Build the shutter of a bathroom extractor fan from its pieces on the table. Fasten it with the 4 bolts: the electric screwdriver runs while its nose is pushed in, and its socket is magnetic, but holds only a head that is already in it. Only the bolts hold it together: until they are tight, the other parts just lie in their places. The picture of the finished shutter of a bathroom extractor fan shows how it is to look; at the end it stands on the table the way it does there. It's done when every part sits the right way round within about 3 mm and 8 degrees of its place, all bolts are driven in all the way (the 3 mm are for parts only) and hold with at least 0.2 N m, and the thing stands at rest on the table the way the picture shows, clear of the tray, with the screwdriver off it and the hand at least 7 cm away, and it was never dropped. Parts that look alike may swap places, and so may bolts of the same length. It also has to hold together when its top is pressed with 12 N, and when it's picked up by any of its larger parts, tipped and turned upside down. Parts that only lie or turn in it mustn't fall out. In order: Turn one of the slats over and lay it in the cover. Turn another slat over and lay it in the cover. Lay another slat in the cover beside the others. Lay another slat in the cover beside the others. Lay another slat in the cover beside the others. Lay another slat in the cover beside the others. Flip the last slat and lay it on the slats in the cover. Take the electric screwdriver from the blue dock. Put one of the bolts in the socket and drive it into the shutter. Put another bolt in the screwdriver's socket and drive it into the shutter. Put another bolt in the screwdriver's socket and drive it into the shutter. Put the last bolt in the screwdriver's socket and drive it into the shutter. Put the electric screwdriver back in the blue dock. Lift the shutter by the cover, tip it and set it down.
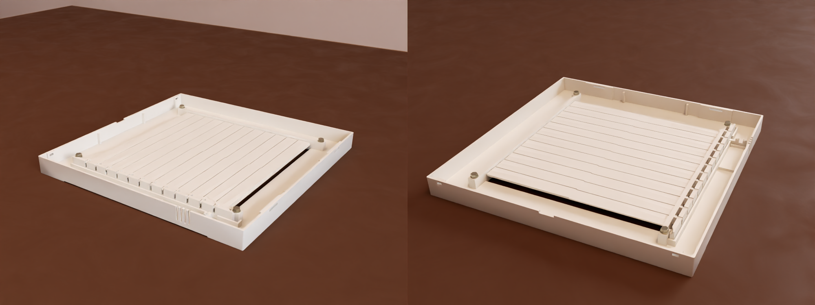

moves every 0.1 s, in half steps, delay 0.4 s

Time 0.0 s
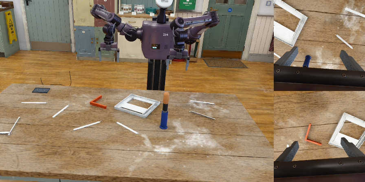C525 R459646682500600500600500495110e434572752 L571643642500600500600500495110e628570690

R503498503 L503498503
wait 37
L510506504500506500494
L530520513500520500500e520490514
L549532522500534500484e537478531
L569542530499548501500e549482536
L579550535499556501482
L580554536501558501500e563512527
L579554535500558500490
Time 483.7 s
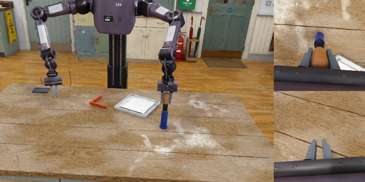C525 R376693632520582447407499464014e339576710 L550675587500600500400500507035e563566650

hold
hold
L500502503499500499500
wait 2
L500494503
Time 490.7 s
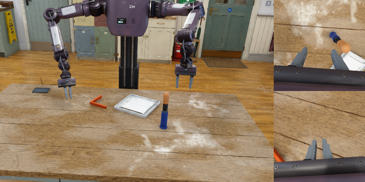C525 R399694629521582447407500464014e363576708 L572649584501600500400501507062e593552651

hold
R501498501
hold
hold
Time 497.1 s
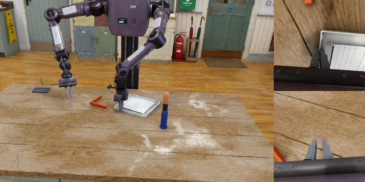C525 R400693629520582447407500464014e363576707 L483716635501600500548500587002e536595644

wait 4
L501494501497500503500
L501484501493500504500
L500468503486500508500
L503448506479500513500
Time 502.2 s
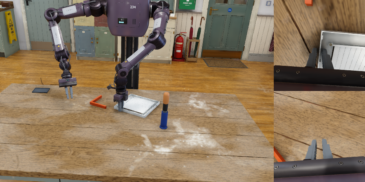C525 R400694629520582447407500464014e363577708 L483716635501600500549499587014e537596645

L501414501
L503418503
L503432503
L503448500
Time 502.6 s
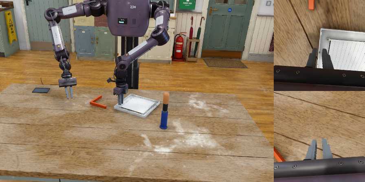C525 R400693629520582447407499464014e363577708 L482702636500600500549500587014e541589641

L501472501
hold
hold
hold
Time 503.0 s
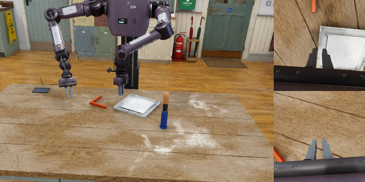C525 R400693629521582447407500464014e363577708 L482686636500600500549500587014e546580637

hold
hold
hold
hold
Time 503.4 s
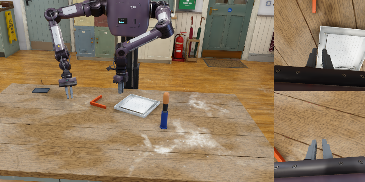C525 R400693629520582447407500464014e363577708 L482684636500600500549500587014e546578637

hold
hold
hold
hold
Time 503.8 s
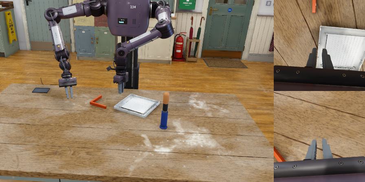C525 R400693629520582447407499464014e363577708 L482684636501600500549500587014e546578637

done
